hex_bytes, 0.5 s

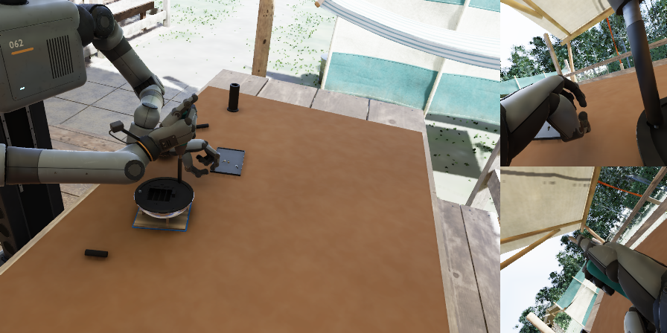R -117 442 932, 12 -31 94, 97 -19 -18, 0, tips 70 94 78, 24 39 86, 6 33 78, -12 29 72. L -45 668 971, 63 74 -21, -77 57 -29, 1, tips 17 -34 107, 25 -59 109, 6 -43 75, -13 -40 67. Base. Camera 1478, 6 55 83, 99 -10 0

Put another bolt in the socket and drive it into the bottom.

8057DA833800800800FFF800800800800800800800800800800800800800800800800800800FDD800800800800800800800800800800800800800800800
